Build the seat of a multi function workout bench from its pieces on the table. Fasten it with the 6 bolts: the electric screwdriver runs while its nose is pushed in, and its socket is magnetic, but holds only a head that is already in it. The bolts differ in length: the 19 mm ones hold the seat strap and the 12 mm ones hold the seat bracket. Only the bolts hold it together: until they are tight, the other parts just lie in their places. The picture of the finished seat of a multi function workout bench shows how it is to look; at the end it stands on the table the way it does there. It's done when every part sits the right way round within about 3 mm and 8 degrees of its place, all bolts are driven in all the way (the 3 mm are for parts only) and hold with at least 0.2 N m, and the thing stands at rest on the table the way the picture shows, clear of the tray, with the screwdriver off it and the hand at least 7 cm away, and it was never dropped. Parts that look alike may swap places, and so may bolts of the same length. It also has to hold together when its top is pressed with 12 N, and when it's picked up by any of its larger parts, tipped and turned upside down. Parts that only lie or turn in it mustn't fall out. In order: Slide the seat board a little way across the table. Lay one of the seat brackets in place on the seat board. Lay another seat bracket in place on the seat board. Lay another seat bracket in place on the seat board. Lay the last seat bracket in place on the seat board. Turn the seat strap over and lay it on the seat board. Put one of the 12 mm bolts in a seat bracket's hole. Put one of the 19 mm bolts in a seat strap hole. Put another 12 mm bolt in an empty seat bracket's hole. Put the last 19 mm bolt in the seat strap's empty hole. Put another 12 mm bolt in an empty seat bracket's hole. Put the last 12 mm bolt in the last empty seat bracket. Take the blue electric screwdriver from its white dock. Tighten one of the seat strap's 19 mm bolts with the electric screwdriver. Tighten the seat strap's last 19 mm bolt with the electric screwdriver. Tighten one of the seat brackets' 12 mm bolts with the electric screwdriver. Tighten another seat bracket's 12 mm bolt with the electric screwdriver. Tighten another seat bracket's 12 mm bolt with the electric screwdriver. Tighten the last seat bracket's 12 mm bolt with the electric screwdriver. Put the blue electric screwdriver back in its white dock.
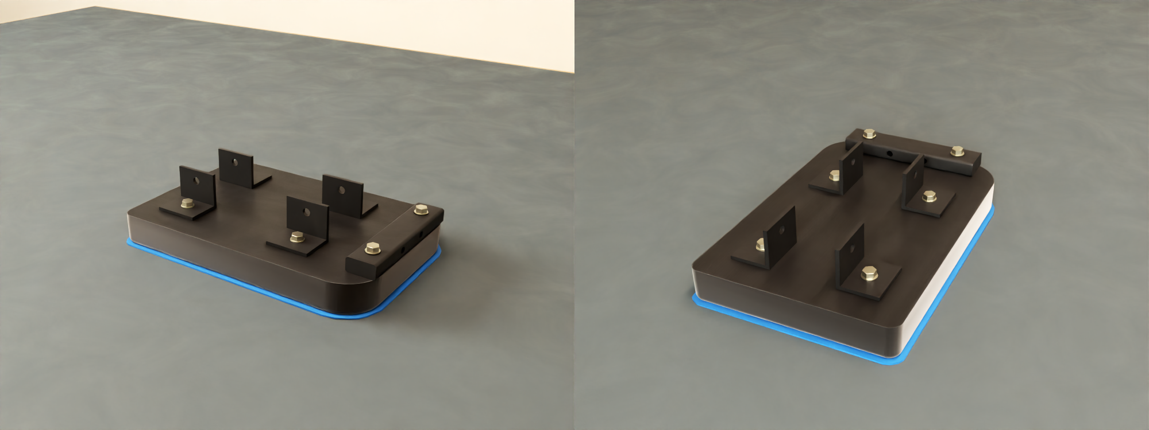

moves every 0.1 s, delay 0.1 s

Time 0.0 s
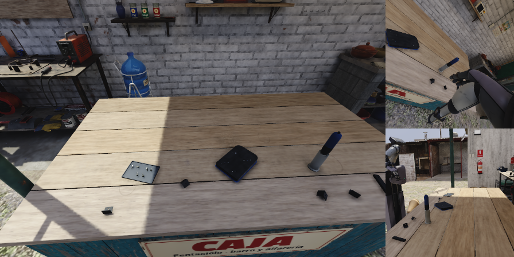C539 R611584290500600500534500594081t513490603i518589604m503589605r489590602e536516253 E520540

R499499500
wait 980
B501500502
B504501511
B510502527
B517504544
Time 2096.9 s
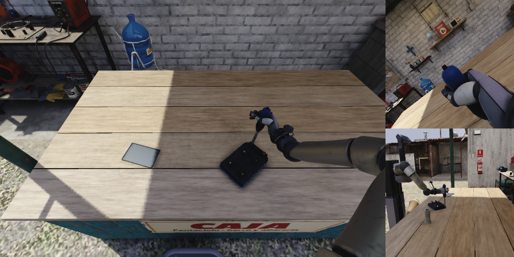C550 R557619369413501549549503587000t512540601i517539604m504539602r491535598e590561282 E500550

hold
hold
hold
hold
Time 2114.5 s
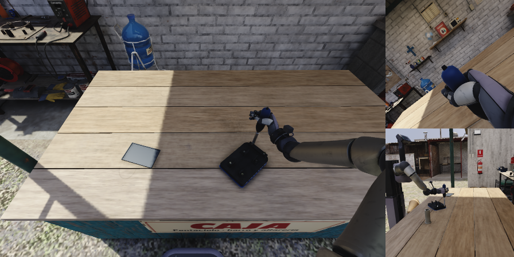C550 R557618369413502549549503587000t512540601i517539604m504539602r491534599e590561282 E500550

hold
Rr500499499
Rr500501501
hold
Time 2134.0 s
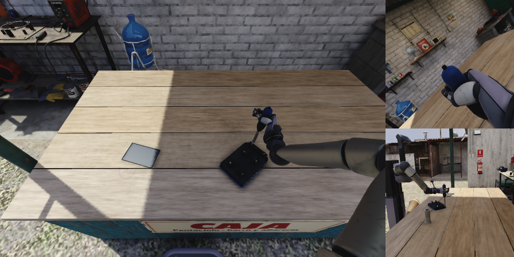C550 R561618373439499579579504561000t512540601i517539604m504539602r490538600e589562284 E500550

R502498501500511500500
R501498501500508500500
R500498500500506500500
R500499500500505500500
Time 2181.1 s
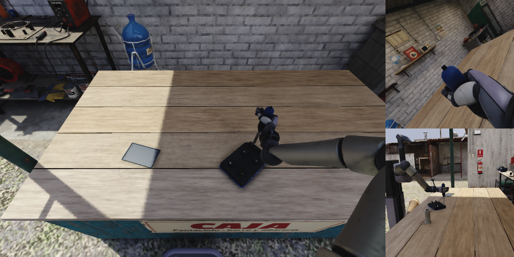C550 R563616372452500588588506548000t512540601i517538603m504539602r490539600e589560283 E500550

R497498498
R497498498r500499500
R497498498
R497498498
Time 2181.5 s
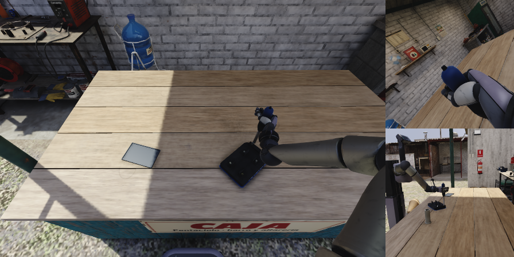C550 R562616371452499588588506548000t512540601i517538603m504539602r490538600e589560283 E500550

Rr501498499
hold
R498499498
hold
R497499498
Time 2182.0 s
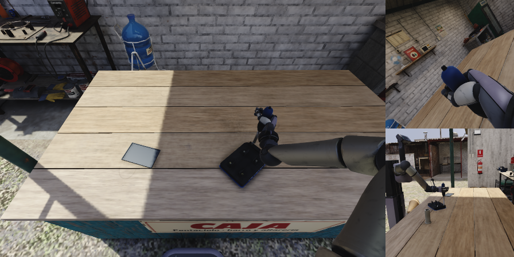C550 R562616371452499588588505548000t512540601i517538603m504539602r491537599e588560283 E500550

R497498498
hold
hold
Rr500499499
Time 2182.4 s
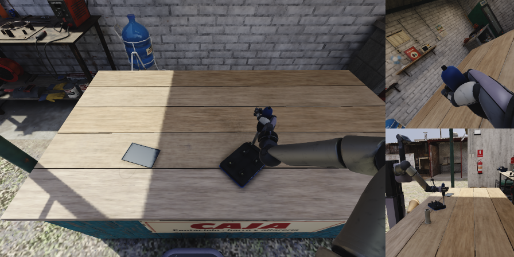C550 R561616371452499588587505548000t512540601i517538603m504539602r491537599e588560283 E500550

hold
hold
hold
hold
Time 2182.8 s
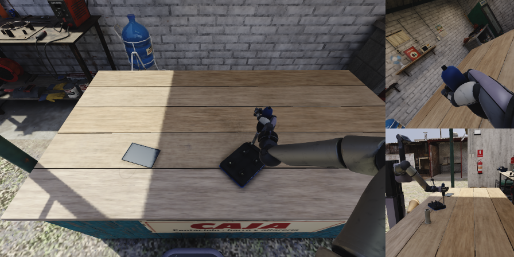C550 R561616371452500588588506548000t512540601i517538603m504539602r491536598e588560283 E500550

hold
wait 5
Rr500499499
hold
hold
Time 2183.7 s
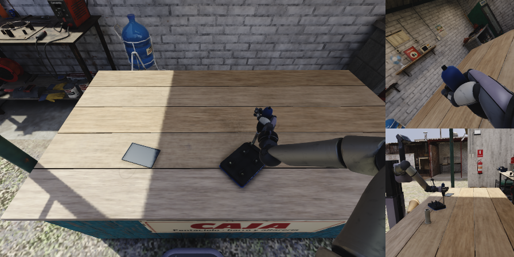C550 R561616371452500588588506548000t512540601i517538603m504539602r491536598e588560283 E500550

hold
hold
hold
hold
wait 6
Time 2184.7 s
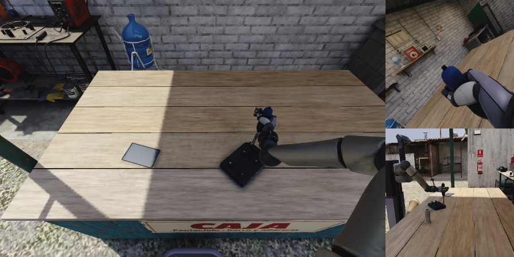C550 R561616371452500588588506548000t512540601i517538603m504539602r491536598e588560283 E500550

hold
hold
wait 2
Rt512524486
hold
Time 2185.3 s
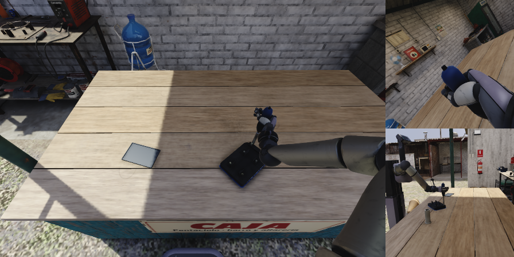C550 R561616371452500588588506548000t512540601i517538603m504539602r491536598e588560283 E500550

hold
hold
hold
hold
hold
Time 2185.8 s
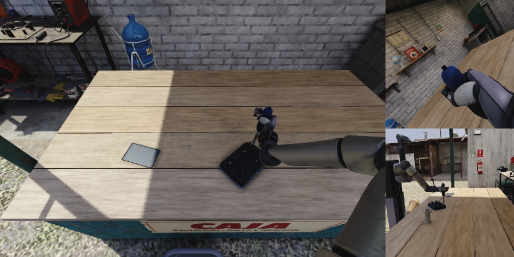C550 R561616371452500588588506548000t512540601i517538603m504539602r491536598e588560283 E500550

hold
hold
hold
hold
hold
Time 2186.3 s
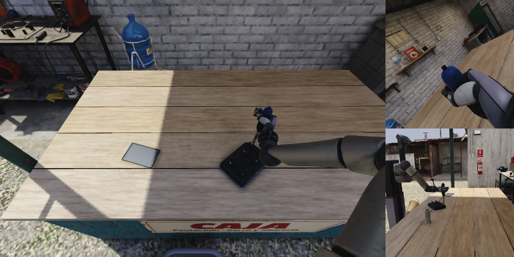C550 R561616371452500588588506548000t512540601i517538603m504539602r491536598e588560283 E500550

hold
hold
hold
hold
Ri498477485
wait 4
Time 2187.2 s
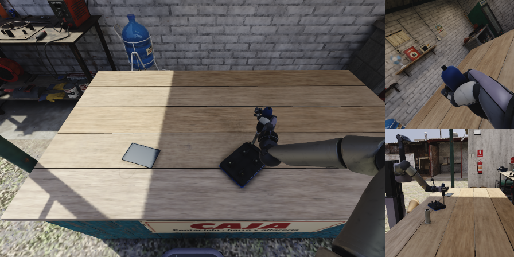C550 R561616371452500588588506548000t512540601i517539604m504539602r491536598e588560283 E500550

hold
hold
hold
hold
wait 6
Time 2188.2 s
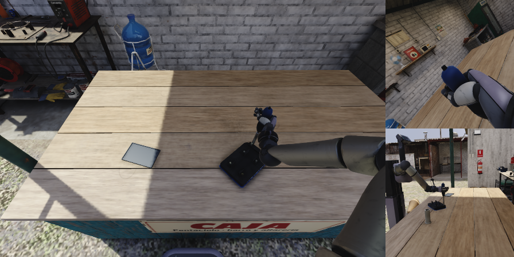C550 R561616371452500588588506548000t512540601i517539604m504539602r491536598e588560283 E500550

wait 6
Ri498476484
hold
hold
hold
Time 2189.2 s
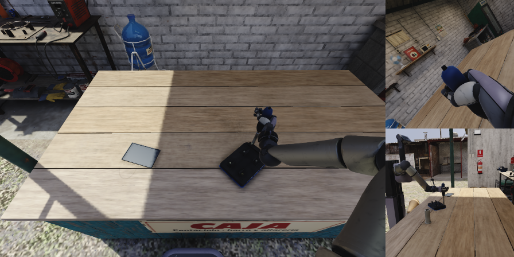C550 R561616371452500588588506548000t512540601i517538604m504539602r491536598e588560283 E500550

hold
hold
hold
hold
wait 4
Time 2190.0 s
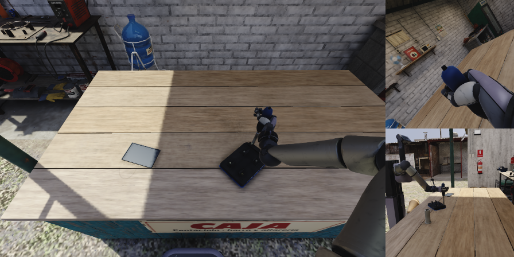C550 R561616371452500588588506548000t512540601i517538603m504539602r491536598e588560283 E500550

hold
hold
hold
hold
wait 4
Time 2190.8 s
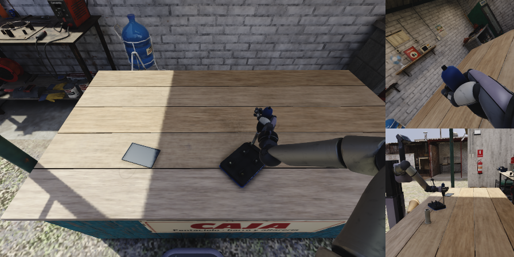C550 R561616371452500588588506548000t512540601i517538603m504539602r491536598e588560283 E500550

hold
hold
Rr500501500
hold
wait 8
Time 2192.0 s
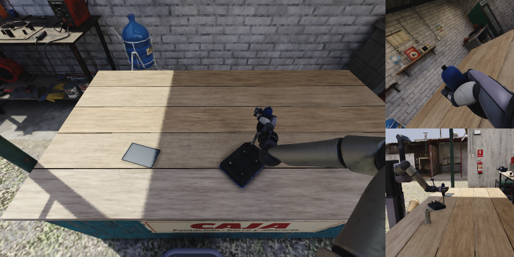C550 R561616371452500588588506548000t512540601i517538603m504539602r491537598e588560283 E500550

hold
hold
hold
hold
hold
